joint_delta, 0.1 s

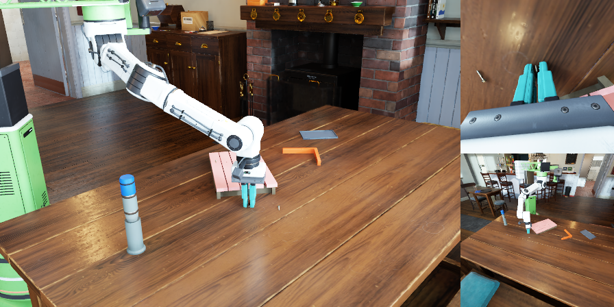R joints 69 84 -120 44 -71 65 78, 771 -446 13, 0 1 -100, -96 27 0, 10. Torso joints 382. Base. Camera 640 -1607 625, 6 93 -36, 100 -8 -3

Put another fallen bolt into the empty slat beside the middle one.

R500500500499500501499490 B500500500
